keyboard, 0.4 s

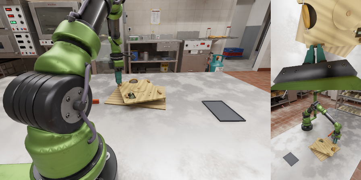R -99 256 670, 0 100 0, 36 0 -93, 12. Camera 314, -1 43 90, 100 1 0

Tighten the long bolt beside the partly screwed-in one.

> d1 s2 q16
